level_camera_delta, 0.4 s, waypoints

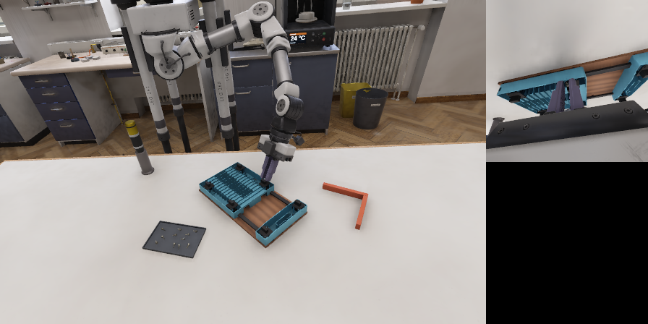R 32 525 646, -36 88 -31, 66 0 -76, 10. Base. Camera 573, -5 58 81, 100 8 0

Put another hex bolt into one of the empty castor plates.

R496477495500500499500
